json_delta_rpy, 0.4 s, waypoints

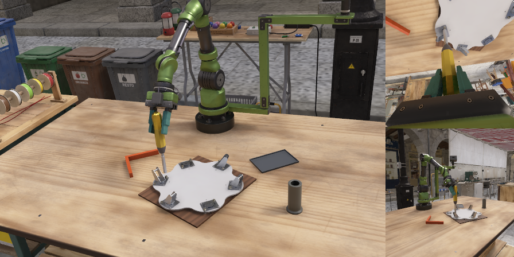R 455 -14 209, 58 3 -81, -5 100 0, 34. Camera 1437 589 783, -80 -39 -45, -39 92 -10

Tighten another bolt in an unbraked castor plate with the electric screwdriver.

{"arm": {"position": {"x": 0.2, "y": -0.2, "z": -4.7}, "grip": 0.00}}
